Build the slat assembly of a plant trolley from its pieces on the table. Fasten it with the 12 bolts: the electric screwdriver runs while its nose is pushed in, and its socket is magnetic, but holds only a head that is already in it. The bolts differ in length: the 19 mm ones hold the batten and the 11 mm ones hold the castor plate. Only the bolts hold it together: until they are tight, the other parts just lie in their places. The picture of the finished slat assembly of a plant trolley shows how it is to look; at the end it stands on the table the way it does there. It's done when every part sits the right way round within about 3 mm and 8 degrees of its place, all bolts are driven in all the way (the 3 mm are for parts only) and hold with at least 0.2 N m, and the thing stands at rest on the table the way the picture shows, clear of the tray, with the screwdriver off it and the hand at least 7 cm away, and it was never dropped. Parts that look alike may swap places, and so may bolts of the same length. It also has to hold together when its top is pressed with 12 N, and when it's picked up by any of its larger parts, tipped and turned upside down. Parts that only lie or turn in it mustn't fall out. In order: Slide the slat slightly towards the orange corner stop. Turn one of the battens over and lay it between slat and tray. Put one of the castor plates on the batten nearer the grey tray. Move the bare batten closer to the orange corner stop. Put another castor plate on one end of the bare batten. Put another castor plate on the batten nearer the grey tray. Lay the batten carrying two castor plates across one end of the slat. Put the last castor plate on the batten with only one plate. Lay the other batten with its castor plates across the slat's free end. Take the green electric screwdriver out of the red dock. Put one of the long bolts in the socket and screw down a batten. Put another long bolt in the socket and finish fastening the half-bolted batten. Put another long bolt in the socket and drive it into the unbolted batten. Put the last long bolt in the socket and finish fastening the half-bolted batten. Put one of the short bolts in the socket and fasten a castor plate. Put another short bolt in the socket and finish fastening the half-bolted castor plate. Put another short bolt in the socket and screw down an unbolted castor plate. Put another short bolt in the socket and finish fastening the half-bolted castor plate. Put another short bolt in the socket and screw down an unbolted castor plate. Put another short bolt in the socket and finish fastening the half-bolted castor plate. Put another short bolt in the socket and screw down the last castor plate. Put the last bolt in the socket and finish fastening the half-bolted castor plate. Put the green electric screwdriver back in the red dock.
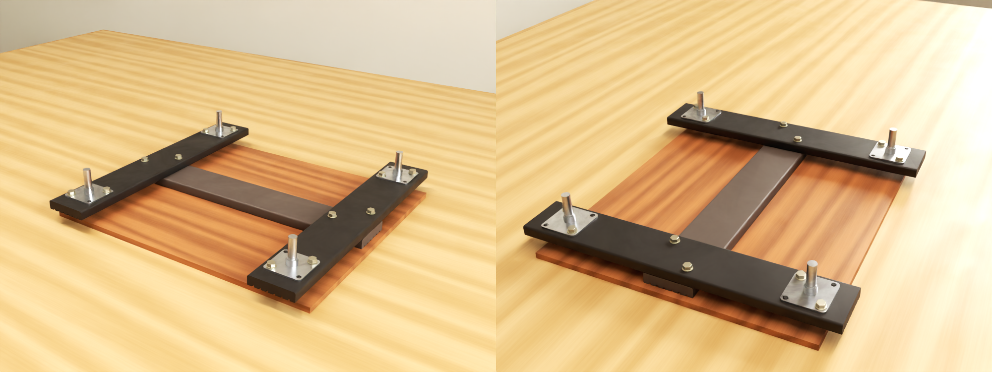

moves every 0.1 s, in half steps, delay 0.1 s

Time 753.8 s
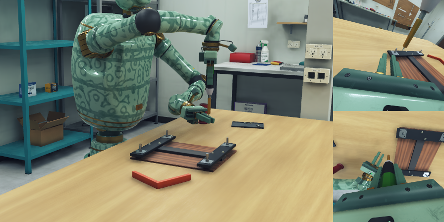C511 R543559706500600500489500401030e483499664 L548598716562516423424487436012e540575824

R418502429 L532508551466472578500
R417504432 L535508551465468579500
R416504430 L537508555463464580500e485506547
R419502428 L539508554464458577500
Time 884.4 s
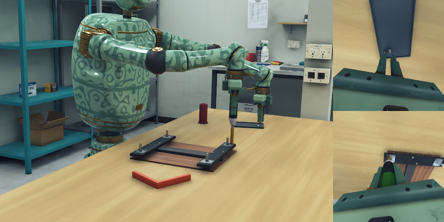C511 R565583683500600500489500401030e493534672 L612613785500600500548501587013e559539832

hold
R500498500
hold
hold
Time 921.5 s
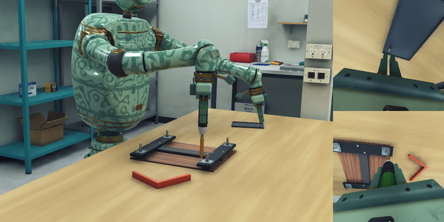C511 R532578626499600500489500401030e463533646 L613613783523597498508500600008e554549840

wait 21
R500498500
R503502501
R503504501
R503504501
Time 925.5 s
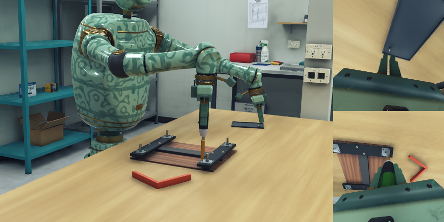C511 R533580626499600500489500401030e463534646 L613613783523597498509500600008e554549840

R495498503
R496498500
R498498497502500499500
R500498496
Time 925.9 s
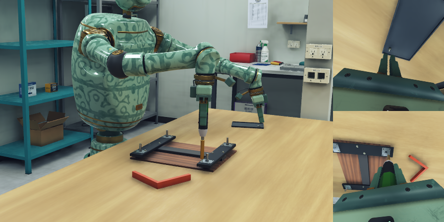C511 R532580627500600500489500401030e463534646 L613613783523597498509500600008e554549840

R501496497
R503496501
R503496501
R504496502
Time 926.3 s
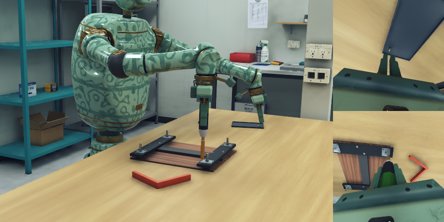C511 R532581626500600501489501401030e463534646 L613613783523597498509500600008e554549840

R502496503
R500498504
R498498504
R497498502
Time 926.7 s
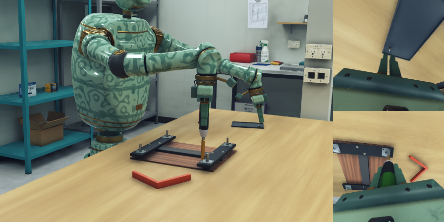C511 R533581627499600500489500401030e464534646 L613613783523597498509500600008e554549840

R497498499
R497500499
R498502501
R498502501
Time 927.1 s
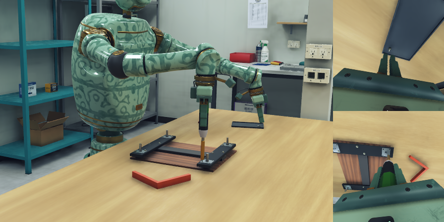C511 R532581626500600500489500401030e463535646 L613613783523597498509500600008e554549840

R498502501
R498502501
R500502500
R500504500
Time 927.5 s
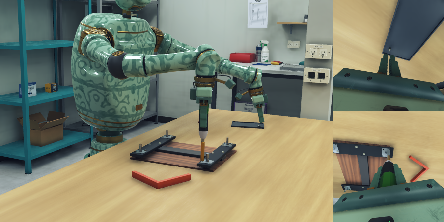C511 R532582626500600500489500401030e463535646 L613613783523597498509500600008e554549840

R500506500
hold
R500496500
hold
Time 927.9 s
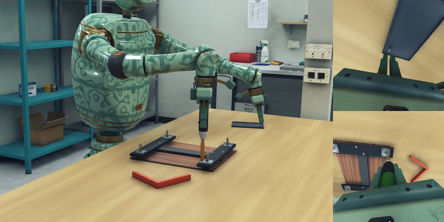C511 R532582626500600500489500401030e463535646 L613613783523597498509500600008e554549840

hold
hold
hold
hold
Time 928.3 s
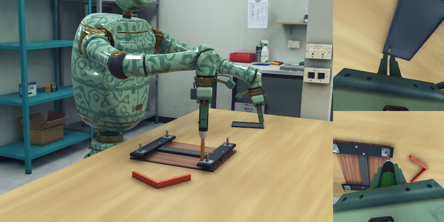C511 R532582626499600500489500401030e463535646 L613613783523597498509500600008e554549840

hold
hold
R498500501
R498504501
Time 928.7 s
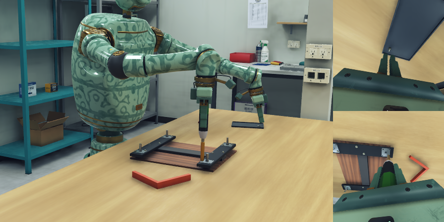C511 R532582626499600501489500401030e463535646 L613613783523597498509500600008e554549840

R498506501
R500506500
R500506500
R500506500
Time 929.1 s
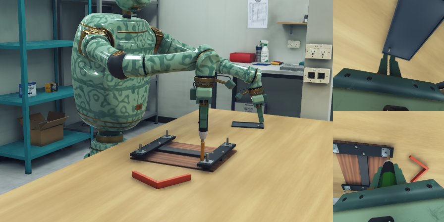C511 R532582626500600500489500401030e463535646 L613613783523597498509500600008e554549840

R500508500
hold
hold
R500508500
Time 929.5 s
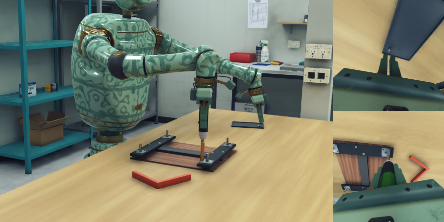C511 R532583626499600500489500401030e463535646 L613613783523597498509500600008e554549840

hold
hold
hold
R500508500
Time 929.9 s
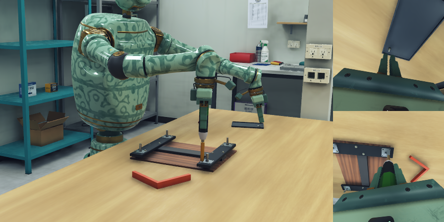C511 R532583626499600500489500401030e463536646 L613613783523597498509500600008e554549840

hold
R500508500
hold
R500508500
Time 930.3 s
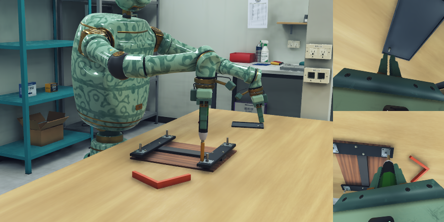C511 R532583626499600500489500401030e463536646 L613613783523597498509500600008e554549840

hold
R500508500
hold
R500508500
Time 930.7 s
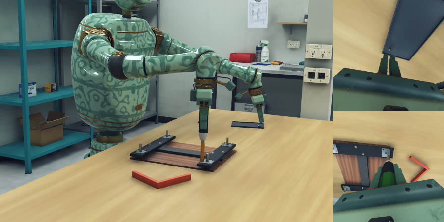C511 R532583626499600500489500401030e463536646 L613613783523597498509500600008e554549840

hold
R500508500
hold
R500508500
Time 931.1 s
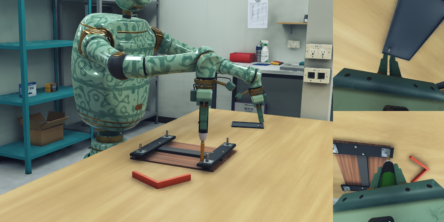C511 R532584626499600500489500401030e463536647 L613613783523597498509500600008e554549840

hold
R500508500
hold
R500508500
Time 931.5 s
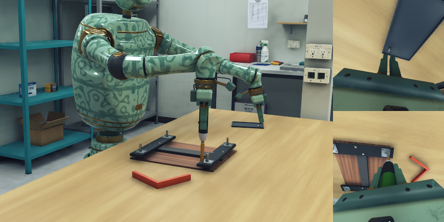C511 R532584626499600500489500401030e463536647 L613613783523597498509500600008e554549840

hold
R500508500
hold
hold
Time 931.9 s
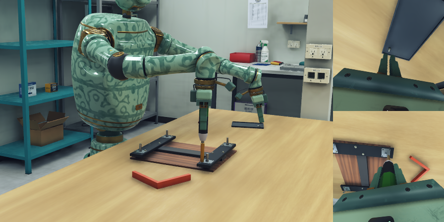C511 R532584626500600500489500401030e463536646 L613613783523597498509500600008e554549840

R500508500
hold
hold
hold
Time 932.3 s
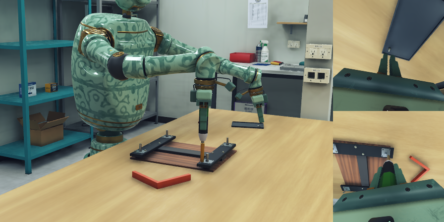C511 R532584626500600500489500401030e463536646 L613613783523597498509500600008e554549840

hold
hold
hold
hold
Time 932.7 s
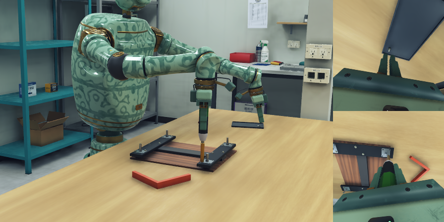C511 R532584626500600500489500401030e463536646 L613613783523597498509500600008e554549840

R497504499
R497498499
R497490499
R497486499
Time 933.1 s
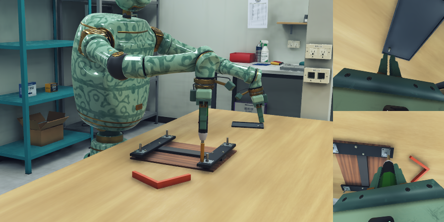C511 R532583626500600500489500401030e463536646 L613613783523597498509500600008e554549840

R497488499
hold
hold
R500496500
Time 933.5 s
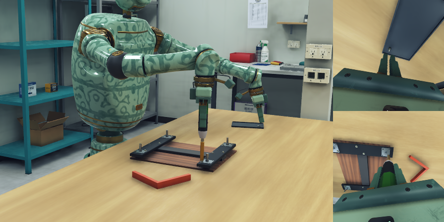C511 R532582626500600500489500401030e463535646 L613613783523597498509500600008e554549840

hold
hold
hold
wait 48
L498498501500500500504
